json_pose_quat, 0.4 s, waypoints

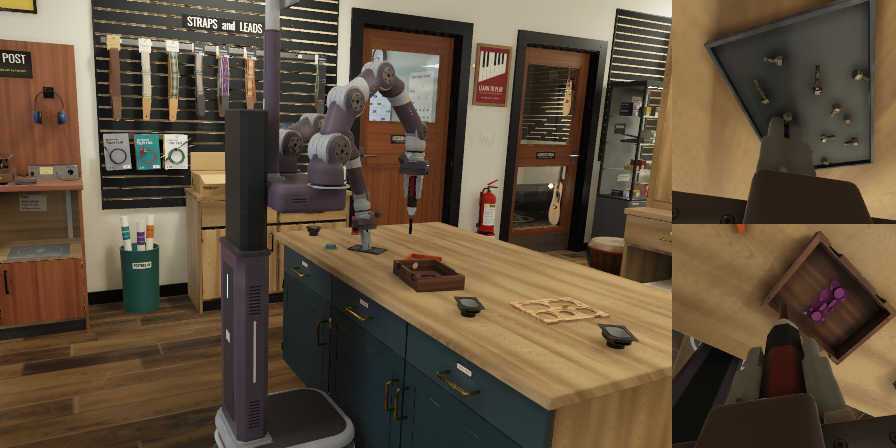R 456 -65 297, 0 0 -100, 64 -77 0, 31. L 475 288 20, 3 -26 -96, 99 12 0, 2. Base. Camera -629 -1669 554, 43 88 -19, 90 -43 3
{"right": {"position": [0.456, -0.065, 0.297], "rotation": [0.001, -0.941, -0.339, 0.000], "gripper": 0.031}, "left": {"position": [0.475, 0.288, 0.020], "rotation": [0.100, 0.656, 0.743, -0.088], "gripper": 0.002}, "base": [0.000, 0.000, 0.000]}

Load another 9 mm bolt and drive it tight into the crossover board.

{"right": {"position": [0.455, -0.065, 0.298], "gripper": 0.000}, "left": {"position": [0.475, 0.288, 0.031], "gripper": 0.005}}
